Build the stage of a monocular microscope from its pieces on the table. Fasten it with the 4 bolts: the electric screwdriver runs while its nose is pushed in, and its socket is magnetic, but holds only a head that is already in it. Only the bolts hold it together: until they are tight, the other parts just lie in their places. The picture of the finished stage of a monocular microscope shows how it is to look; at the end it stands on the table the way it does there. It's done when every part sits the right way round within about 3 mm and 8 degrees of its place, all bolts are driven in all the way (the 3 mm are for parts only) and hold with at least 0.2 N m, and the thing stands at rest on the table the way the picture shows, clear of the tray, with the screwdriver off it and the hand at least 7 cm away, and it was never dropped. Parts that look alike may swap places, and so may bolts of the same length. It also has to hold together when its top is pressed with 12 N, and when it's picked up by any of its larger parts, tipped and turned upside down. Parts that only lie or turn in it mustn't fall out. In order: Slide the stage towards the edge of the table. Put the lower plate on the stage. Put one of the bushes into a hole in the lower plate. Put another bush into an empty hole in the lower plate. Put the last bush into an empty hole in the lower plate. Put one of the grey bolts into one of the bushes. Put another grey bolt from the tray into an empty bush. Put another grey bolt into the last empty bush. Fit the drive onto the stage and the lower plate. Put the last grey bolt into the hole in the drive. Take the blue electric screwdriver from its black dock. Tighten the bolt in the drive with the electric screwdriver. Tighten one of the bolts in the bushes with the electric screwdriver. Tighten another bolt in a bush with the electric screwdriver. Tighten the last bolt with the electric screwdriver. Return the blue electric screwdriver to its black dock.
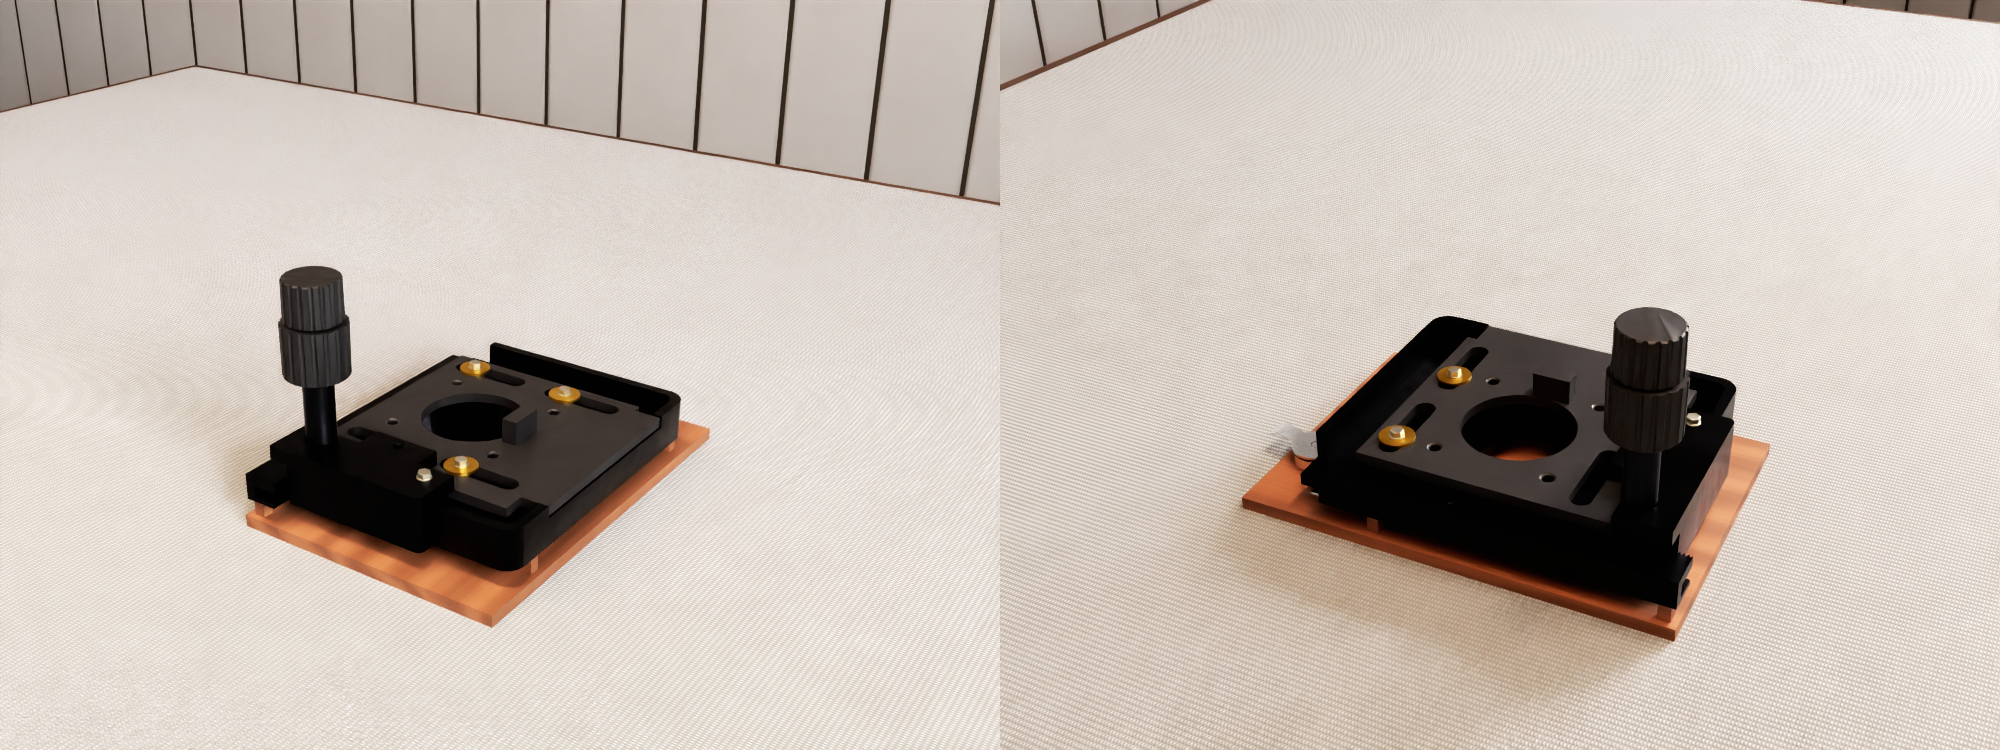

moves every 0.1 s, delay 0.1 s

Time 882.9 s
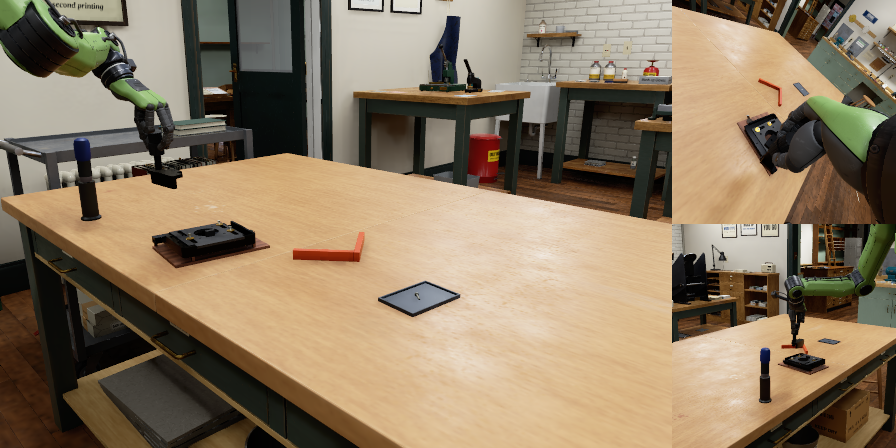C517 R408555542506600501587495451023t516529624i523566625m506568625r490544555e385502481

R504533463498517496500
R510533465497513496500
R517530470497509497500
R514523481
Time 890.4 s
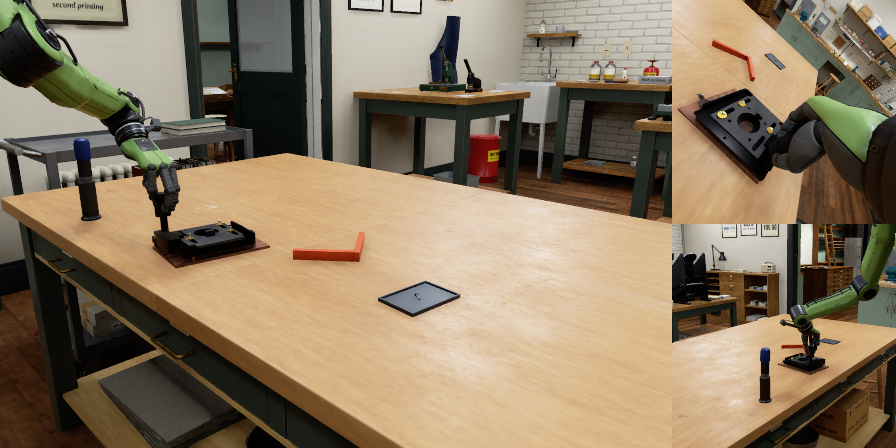C517 R414580526505599490574489434024t516528624i523566625m507568625r490544555e379505482

hold
hold
hold
hold
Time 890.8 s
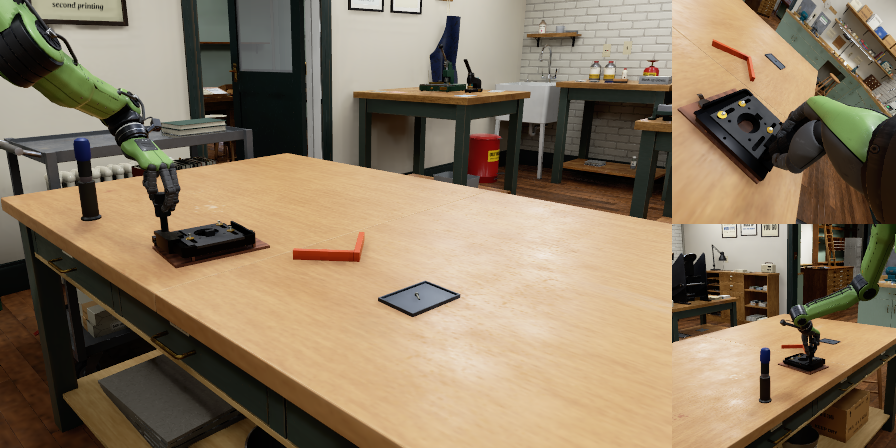C517 R414580526505599490574489434024t516528624i523567625m507568625r490543555e379505482

hold
hold
hold
hold
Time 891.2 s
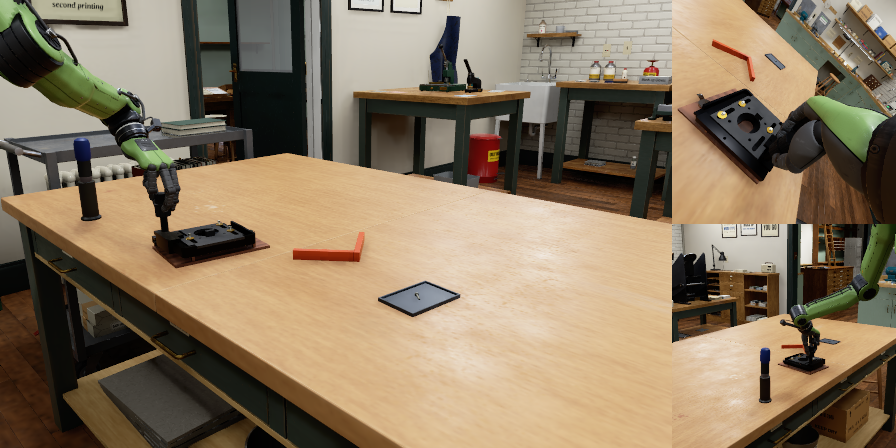C517 R414580526505599490574489434024t516528624i523567625m507568625r490543555e379505482

hold
hold
hold
hold
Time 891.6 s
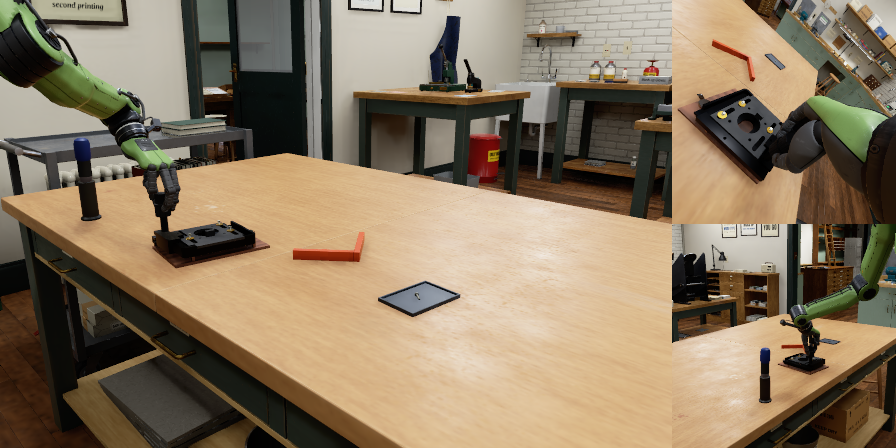C517 R414580526505599490574489434024t516528624i523567625m507568625r490543555e379505482

hold
hold
hold
hold
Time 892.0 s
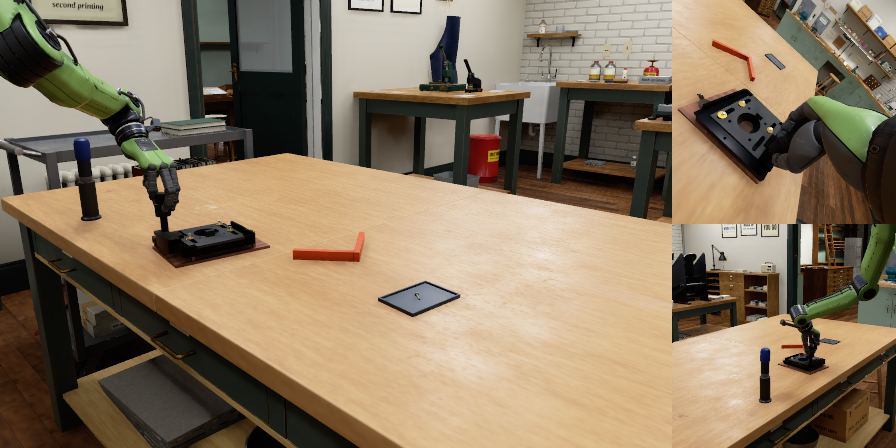C517 R414580526505599490574489434024t516528624i523567625m507568625r490544555e379505482

Ri500495499
hold
hold
Rm499493497
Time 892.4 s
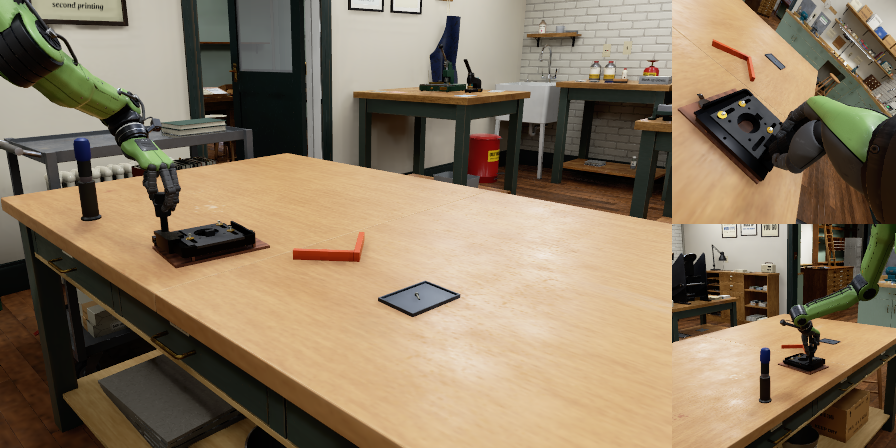C517 R414580526505599490574489434024t516528624i524567625m507568625r490543555e379505482

hold
hold
hold
hold
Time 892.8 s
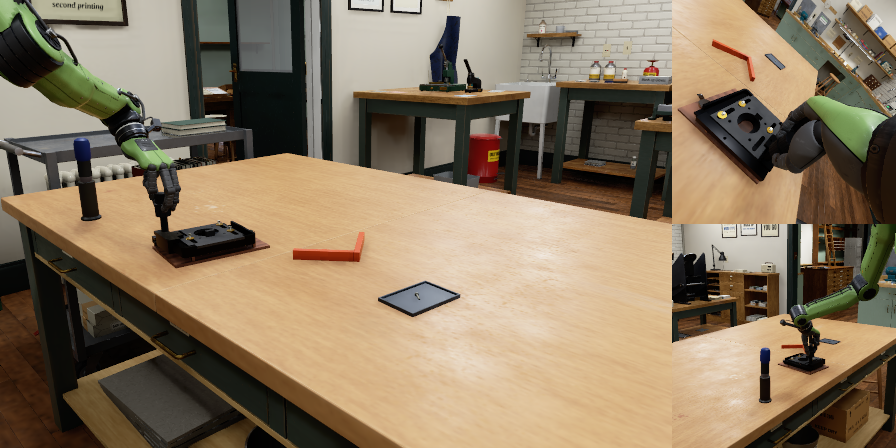C517 R414580526505599490574489434024t516528624i524566625m506568625r490543555e379505482

hold
hold
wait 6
Ri499494498
hold
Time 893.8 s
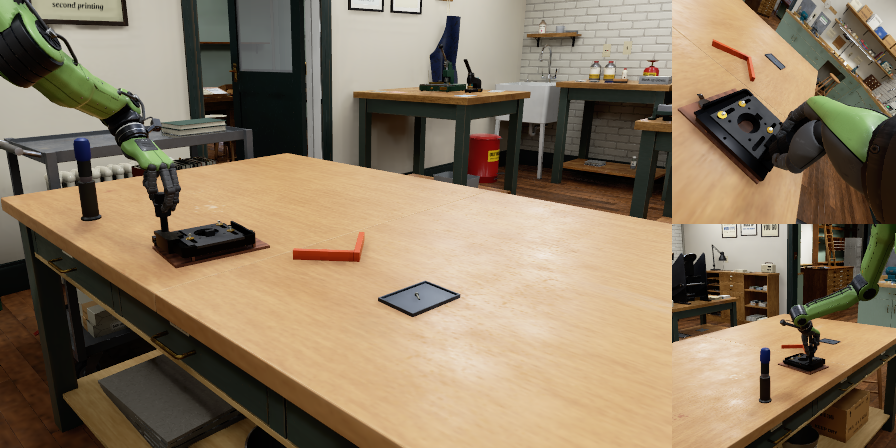C517 R414580526505599490574489434024t516528624i524566625m506568625r490543555e379505482

hold
Ri499495499
hold
hold
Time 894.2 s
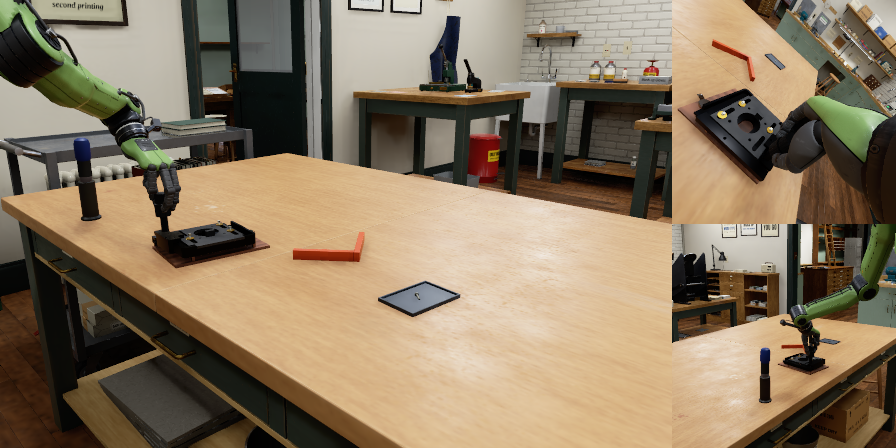C517 R414580526505599490574489434024t516528624i524566625m506568625r490543555e379505482

hold
hold
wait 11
Rm501494498
hold
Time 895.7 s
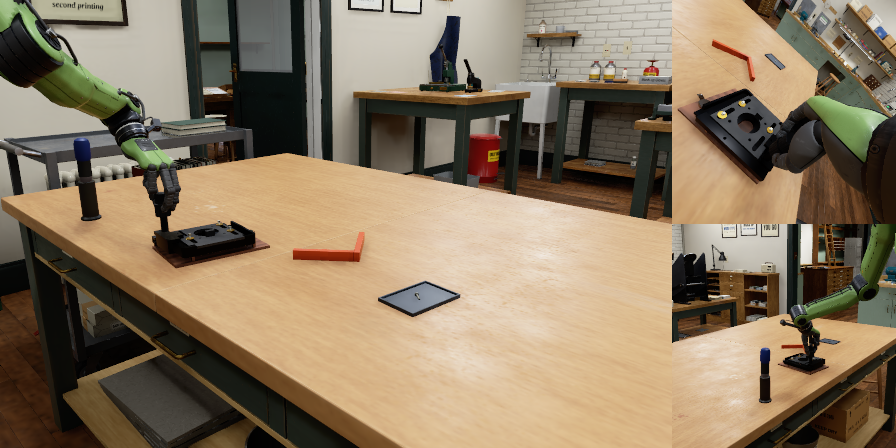C517 R414580526505599490574489434024t516528624i523566625m506568625r490543555e379505482

hold
hold
hold
hold
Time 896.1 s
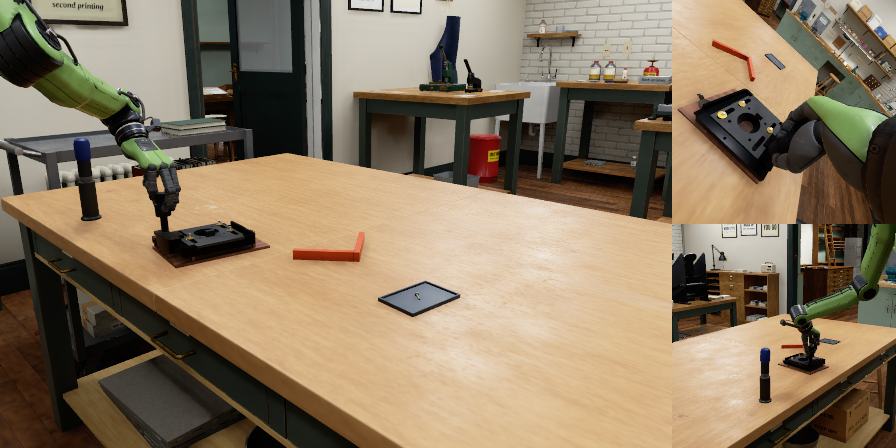C517 R414580526505599490574489434024t516528624i524566625m507568625r490543555e379505482

hold
hold
hold
hold
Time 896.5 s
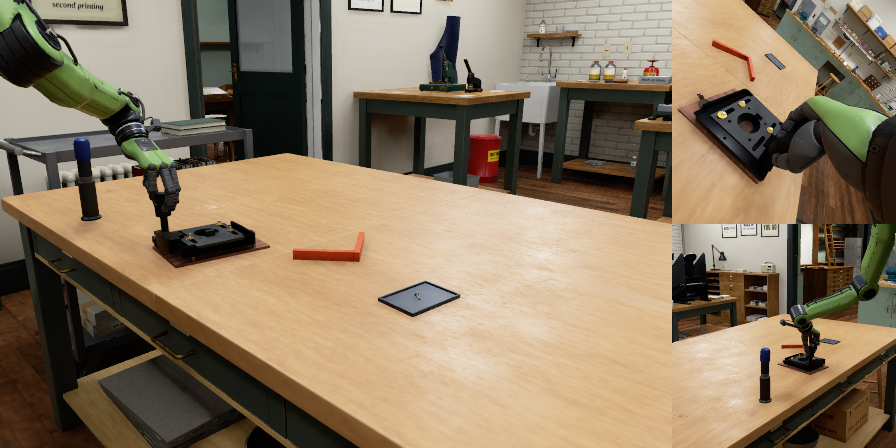C517 R414580526505599490574489434024t516528624i524566625m507568625r490543555e379505482

hold
hold
hold
hold
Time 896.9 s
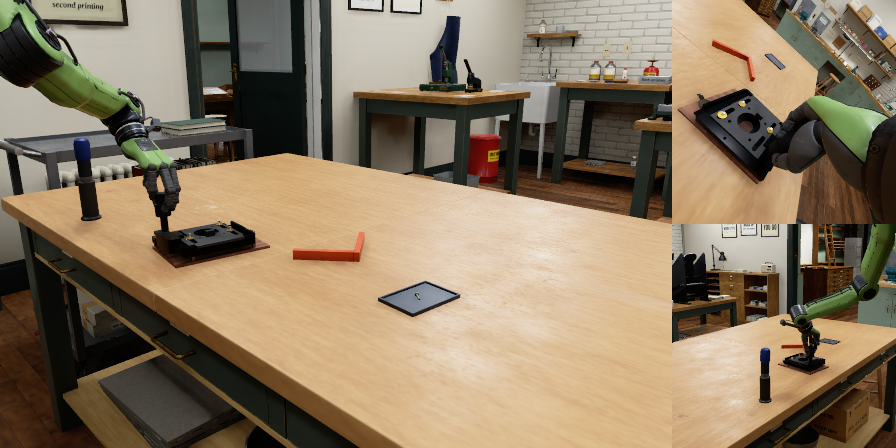C517 R414580526505599490574489434024t516528624i524566625m507568625r490543555e379505482

hold
hold
hold
hold
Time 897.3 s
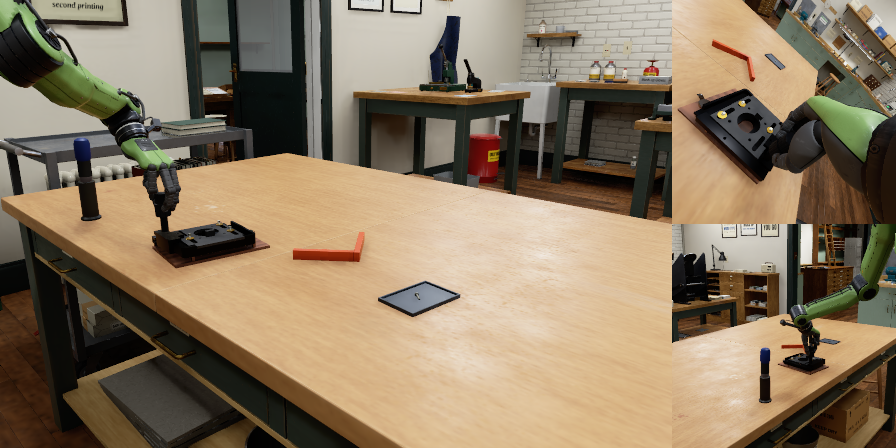C517 R414580526505599490574489434024t516528624i524566625m507568625r490544555e379505482

hold
hold
hold
hold
